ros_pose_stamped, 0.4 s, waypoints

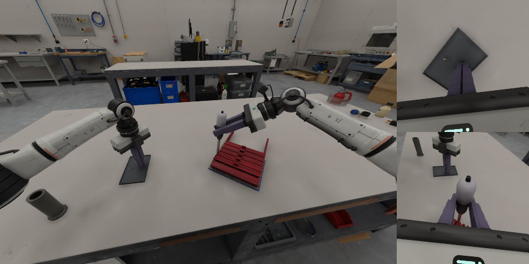R 590 -56 168, 14 83 -54, 98 -17 0, 29. L 541 264 15, -1 -1 -100, 86 -52 0, 2. Base. Camera 157 3 460, 82 3 -57, 4 -100 0
right_pose: {position: {x: 0.5901, y: -0.0563, z: 0.1683}, orientation: {x: -0.674, y: -0.565, z: -0.365, w: 0.308}}
right_gripper: {position: 0.0295}
left_pose: {position: {x: 0.5410, y: 0.2643, z: 0.0153}, orientation: {x: 0.871, y: 0.491, z: -0.009, w: 0.003}}
left_gripper: {position: 0.0015}
base: {forward: 0.0000, left: 0.0000, turn_left: 0.000}

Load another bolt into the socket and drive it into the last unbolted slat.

right_pose: {position: {x: 0.5903, y: -0.0558, z: 0.1648}, orientation: {x: -0.676, y: -0.562, z: -0.364, w: 0.308}}
right_gripper: {position: 0.0195}
left_pose: {position: {x: 0.5411, y: 0.2649, z: 0.0149}, orientation: {x: 0.871, y: 0.491, z: -0.012, w: 0.002}}
left_gripper: {position: 0.0000}
